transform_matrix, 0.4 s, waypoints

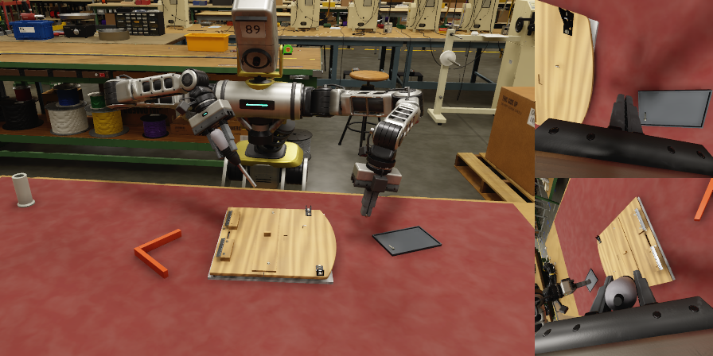R 472 -23 217, 43 49 -76, -8 -82 -57, 33. L 495 347 79, 2 -15 -99, -15 98 -15, 2. Base. Camera 1506 226 628, -90 -12 -42, -14 99 0
right matrix: 0.901 -0.083 0.426 0.472 -0.307 -0.816 0.489 -0.023 0.307 -0.572 -0.761 0.217; gripper: 0.033
left matrix: -0.988 -0.152 0.020 0.495 -0.153 0.977 -0.151 0.347 0.003 -0.152 -0.988 0.079; gripper: 0.002
base: 0.000 0.000 0.000

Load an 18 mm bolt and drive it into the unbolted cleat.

right matrix: 0.900 -0.083 0.427 0.472 -0.308 -0.816 0.490 -0.023 0.308 -0.573 -0.760 0.217; gripper: 0.023
left matrix: -0.848 0.529 0.037 0.480 0.453 0.758 -0.470 0.241 -0.277 -0.382 -0.882 0.083; gripper: 0.000
